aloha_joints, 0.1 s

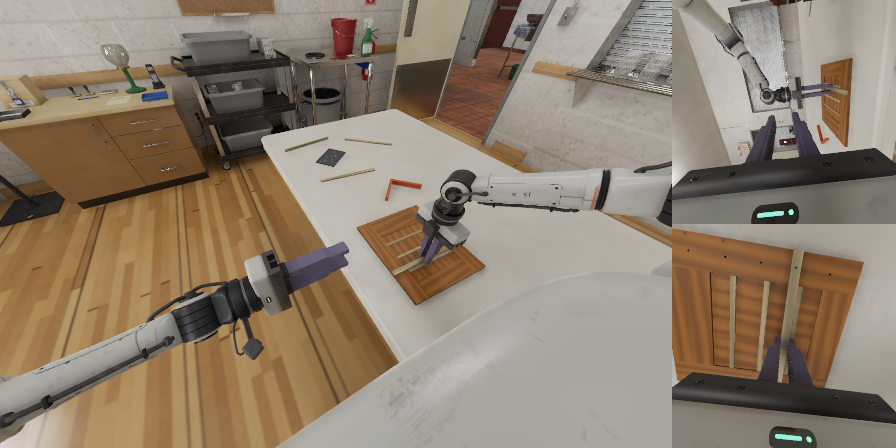R joints 67 82 -93 103 -99 66 -66, 366 -463 25, 0 -1 -100, -100 2 0, 13. L joints 62 28 -97 102 20 17 -50, 368 -169 217, 0 -100 -1, -1 1 -100, 30. Torso joints 368. Base. Head -28 46. Camera 140 -37 578, 61 -33 -72, -47 -88 0
[1.082, 0.491, -1.693, 1.787, 0.351, 0.291, -0.871, 0.24, 1.178, 1.437, -1.624, 1.789, -1.735, 1.153, -1.156, 0.10, 0.368, 0.000, 0.000, 0.000, -0.489, 0.803]

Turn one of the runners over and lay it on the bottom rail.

[1.083, 0.489, -1.693, 1.785, 0.351, 0.291, -0.870, 0.24, 1.171, 1.432, -1.629, 1.782, -1.737, 1.141, -1.157, 0.21, 0.367, 0.000, 0.000, 0.000, -0.488, 0.803]
